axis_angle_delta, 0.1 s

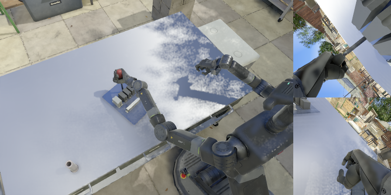R 568 -163 91, 3 3 -100, 94 34 4, 5, tips 17 32 107, 18 62 108, 6 43 74, -10 40 66, -21 39 60. L 775 428 165, 49 86 -15, -84 51 18, 0, tips 35 -63 103, 20 -36 70, 6 -35 70, -9 -30 65, -22 -29 64. Base. Camera 28 654 1244, 41 -28 -87, -50 -86 4

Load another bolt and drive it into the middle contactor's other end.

right position: 1.4 -2.7 0.0; rotation: 0.06 0.15 -0.99 15.7; gripper: 0.5; thumb: 0.0 0.0 0.0; index: 0.0 -0.1 0.0; middle: 0.0 0.0 0.0; ring: 0.0 0.0 0.0; little: 0.0 0.0 -0.1
left position: 0.0 0.0 0.0; rotation: -0.77 0.62 -0.15 0.3; thumb: -0.1 -0.3 -0.1; index: 0.2 -0.7 -1.5; middle: 0.0 -1.0 -1.3; ring: -0.1 -1.1 -0.9; little: 0.0 -1.2 -1.6
base: 0.0 0.0 0.0
